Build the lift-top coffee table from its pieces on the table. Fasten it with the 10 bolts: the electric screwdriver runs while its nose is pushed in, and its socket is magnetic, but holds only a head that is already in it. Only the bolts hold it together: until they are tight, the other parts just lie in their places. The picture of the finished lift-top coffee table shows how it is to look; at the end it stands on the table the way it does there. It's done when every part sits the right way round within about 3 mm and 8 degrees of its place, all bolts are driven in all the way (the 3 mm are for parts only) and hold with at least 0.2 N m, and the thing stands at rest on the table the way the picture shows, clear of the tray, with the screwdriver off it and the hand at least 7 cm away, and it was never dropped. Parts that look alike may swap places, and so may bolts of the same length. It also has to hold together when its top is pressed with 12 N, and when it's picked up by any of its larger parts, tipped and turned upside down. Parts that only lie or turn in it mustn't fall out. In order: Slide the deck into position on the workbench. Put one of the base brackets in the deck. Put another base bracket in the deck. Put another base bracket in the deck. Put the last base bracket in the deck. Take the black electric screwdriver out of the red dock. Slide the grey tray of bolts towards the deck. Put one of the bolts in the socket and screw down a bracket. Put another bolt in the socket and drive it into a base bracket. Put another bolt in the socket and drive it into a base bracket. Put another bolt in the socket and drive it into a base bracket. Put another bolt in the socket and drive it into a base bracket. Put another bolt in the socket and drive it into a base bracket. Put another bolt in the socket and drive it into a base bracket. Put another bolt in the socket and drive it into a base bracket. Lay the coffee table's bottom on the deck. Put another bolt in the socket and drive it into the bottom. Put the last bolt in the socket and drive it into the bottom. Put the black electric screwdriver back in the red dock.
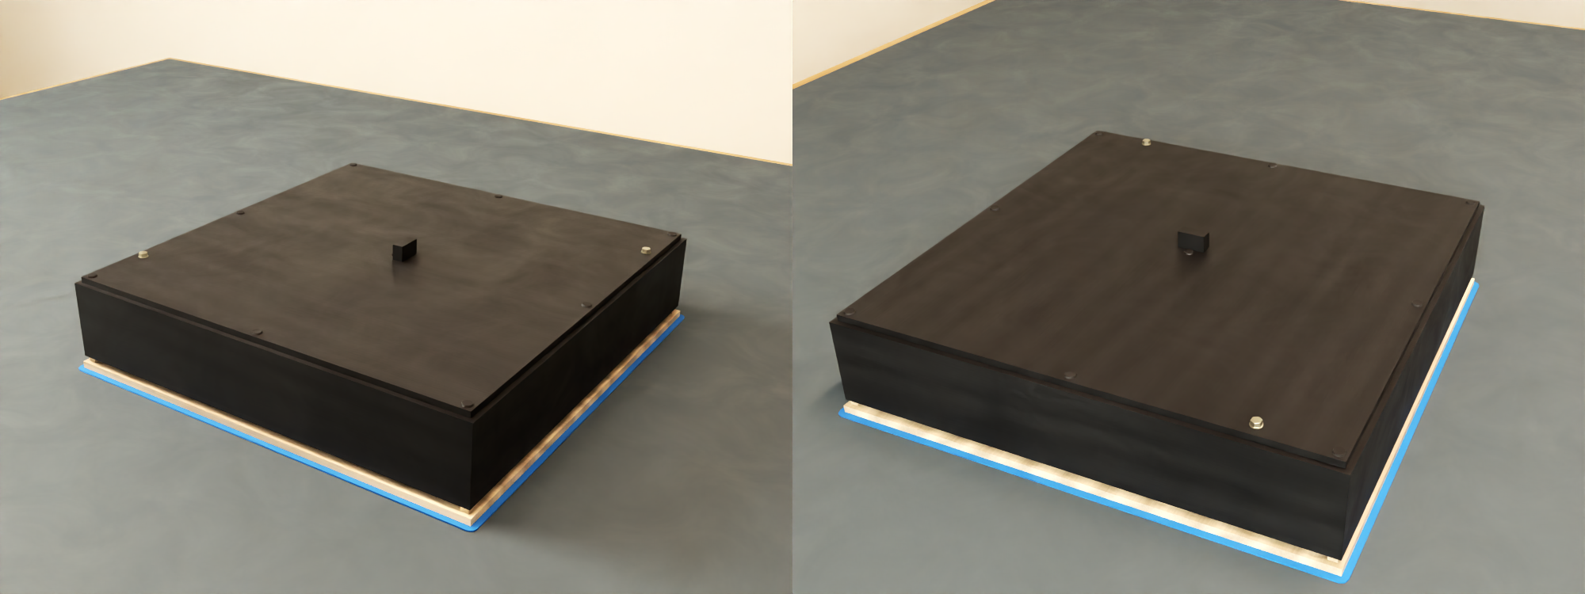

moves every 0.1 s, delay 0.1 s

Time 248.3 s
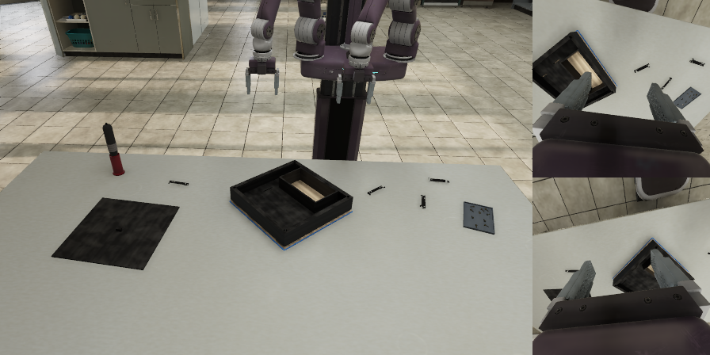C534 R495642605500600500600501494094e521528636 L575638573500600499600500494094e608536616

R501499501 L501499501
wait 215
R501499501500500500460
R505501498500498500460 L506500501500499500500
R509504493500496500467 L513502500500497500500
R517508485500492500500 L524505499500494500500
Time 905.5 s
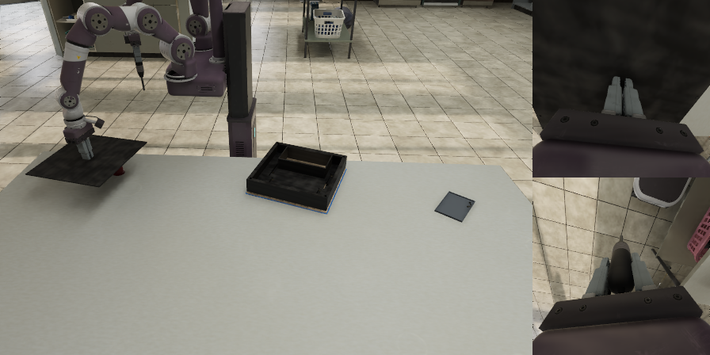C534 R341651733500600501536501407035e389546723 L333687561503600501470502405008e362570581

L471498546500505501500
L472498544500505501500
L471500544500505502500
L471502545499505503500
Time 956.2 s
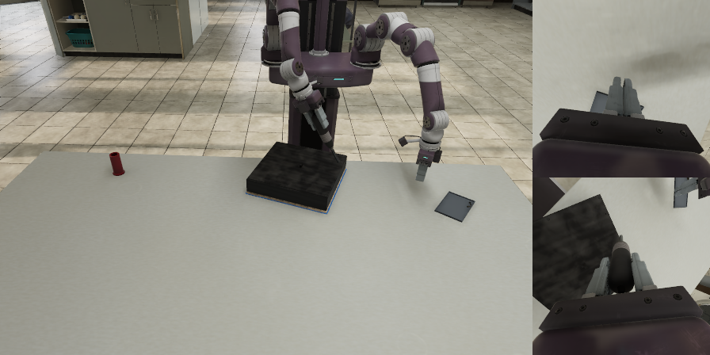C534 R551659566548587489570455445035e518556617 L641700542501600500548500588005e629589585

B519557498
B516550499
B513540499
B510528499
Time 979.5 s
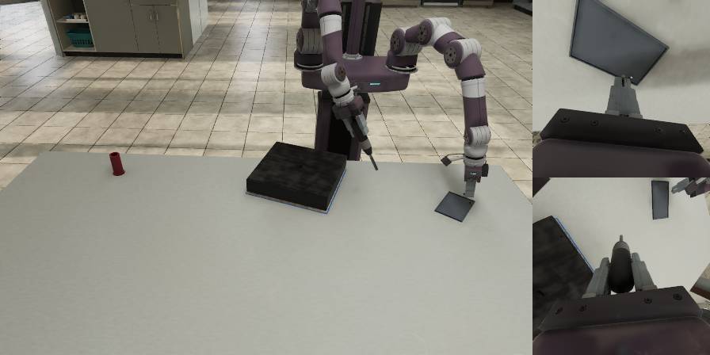C534 R581659554547587489570455444035e548556605 L679708528516598493541500591002e659594572

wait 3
L499499501
L494500502499500502500
R500498502 L486501503499498505500
L474503505499496509500
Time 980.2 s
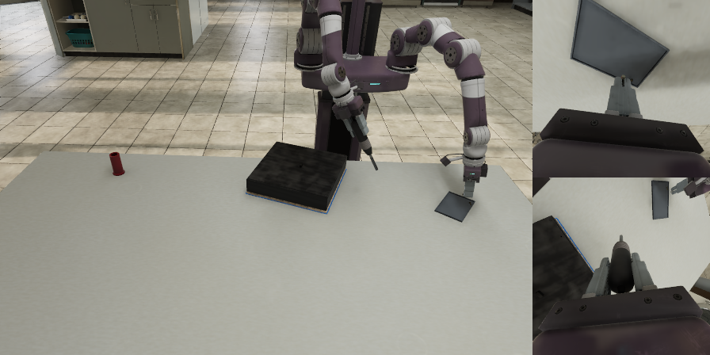C534 R581659554547587489570455444035e548556605 L678708529514599492540501592002e659594572

R500499502 L463504507500495513500
L452504510502493518500
L444502510502492521500
L443500511501491521500
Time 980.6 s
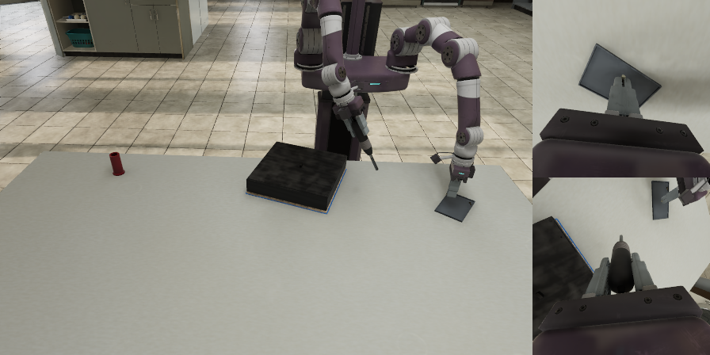C534 R581659554547587489570455444035e549556605 L658710532492600495529508595002e655594572

L445498511500491520500
L446496513499492519500
L446494514497493519500
L448492515497493519500
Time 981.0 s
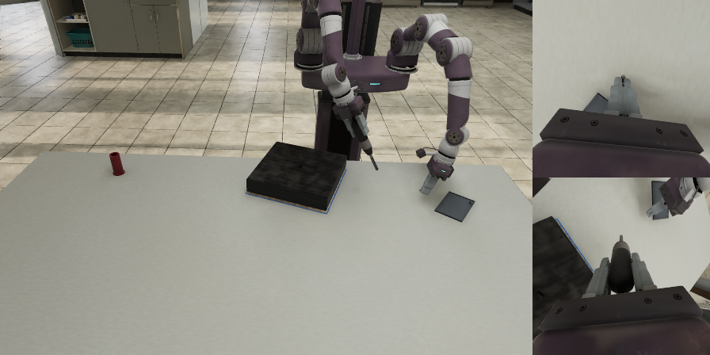C534 R581659554547587489570455444035e549556605 L639709536470595492517513598002e652593573

L449489516497494519500
L449487518499494520500
L450487519501495520500
L458490518502497517500
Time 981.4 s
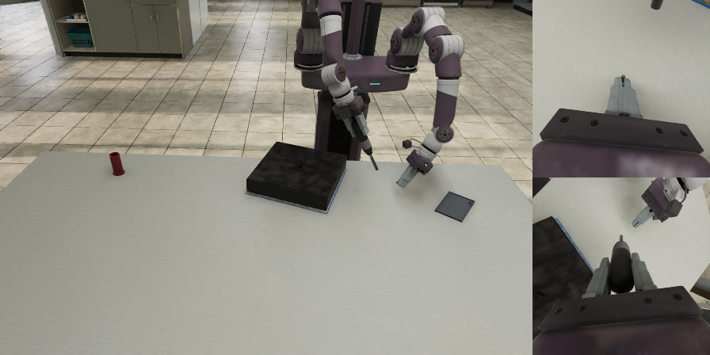C534 R581659554547587489570455444035e549556605 L616705544445583486502518598002e645593577

L469494514503498513500
L482498509502499508500
L491501505
L496501503
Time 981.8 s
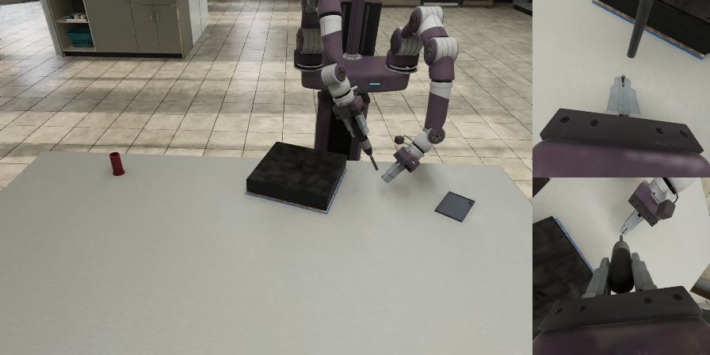C534 R581659554547587489570455444035e549556605 L607704548436576488499515599002e643595578

hold
hold
L500499501
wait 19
L499498501
L497495502
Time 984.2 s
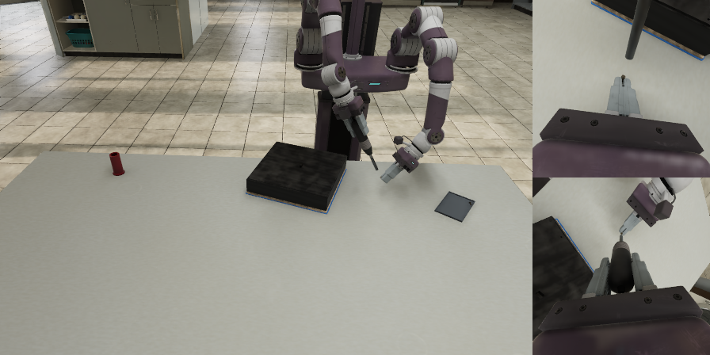C534 R581659554547587489570455444035e549556605 L607704548436576488499515599002e643595578

L494491503
L492488503
L492487503
L493488502
